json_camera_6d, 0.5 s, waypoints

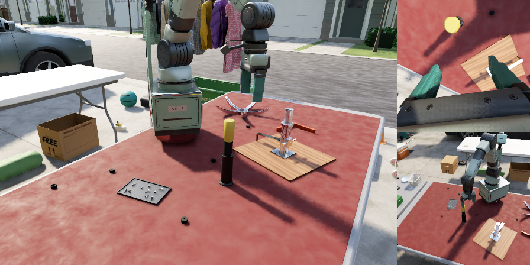R 163 -122 888, -1 92 39, -19 -38 90, 90. Camera 548, 1 -92 -40
{"arm": {"position": [0.163, -0.122, 0.888], "rotation": [-0.981, 0.066, -0.184, -0.195, -0.384, 0.903], "gripper": 0.090}}

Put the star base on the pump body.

{"arm": {"position": [0.190, -0.140, 1.079], "rotation": [-0.978, 0.074, -0.196, -0.209, -0.389, 0.897], "gripper": 0.090}}
